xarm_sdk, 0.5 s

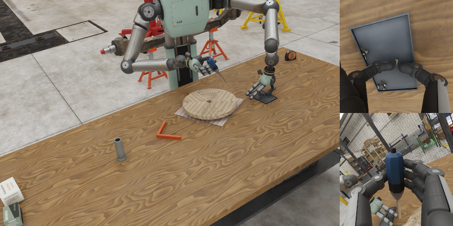R 566 -18 1038, 86 49 15, 49 -72 -49, 25, tips 0 -23 145, 23 20 147, 0 19 146, -23 19 146. L 565 304 766, -7 -11 -99, -3 99 -11, 6, tips 0 13 128, 23 -102 129, 0 -11 131, -23 -103 129. Base. Camera 2112 -591 1801, -83 17 -53, 27 96 -11
right.set_servo_cartesian([566.0, -17.5, 1037.9, -72.9, -59.0, -75.1])
right.set_gripper_position(165)
right.move_thumb(0.0, -23.0, 144.7)
right.move_index(23.0, 19.5, 146.7)
right.move_middle(0.0, 19.3, 145.9)
right.move_ring(-23.0, 19.1, 145.8)
left.set_servo_cartesian([565.5, 304.1, 766.1, -173.7, -4.2, -178.9])
left.set_gripper_position(42)
left.move_thumb(0.0, 12.8, 128.4)
left.move_index(23.0, -102.1, 129.2)
left.move_middle(0.0, -11.1, 130.5)
left.move_ring(-23.0, -102.7, 129.0)
base.move(0.0, 0.0, 0.0)

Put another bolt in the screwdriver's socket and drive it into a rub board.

right.set_servo_cartesian([566.6, -17.2, 1038.5, -72.9, -58.9, -75.0])
right.set_gripper_position(68)
right.move_thumb(0.0, 8.8, 128.9)
right.move_index(23.0, 2.5, 139.9)
right.move_middle(0.0, 0.3, 138.0)
right.move_ring(-23.0, 0.2, 138.4)
left.set_servo_cartesian([565.1, 303.1, 762.0, -173.3, -4.2, -179.1])
left.set_gripper_position(0)
left.move_thumb(0.0, 7.5, 128.9)
left.move_index(23.0, -101.4, 129.8)
left.move_middle(0.0, -3.6, 130.6)
left.move_ring(-23.0, -102.2, 129.5)
base.move(0.1, -0.2, 0.0)
